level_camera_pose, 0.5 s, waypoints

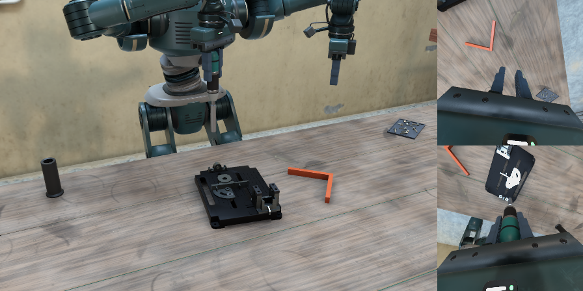R -15 321 1024, 0 100 0, -61 0 -79, 30. L 331 378 1159, -1 100 -1, 29 1 96, 22. Base. Camera 655, 0 45 89, 100 0 0
R496580506500600500439500421030 L583594540499600499529501596022 B500500500

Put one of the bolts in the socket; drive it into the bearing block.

R496580506500600500439500421000 L583595540 B500526500
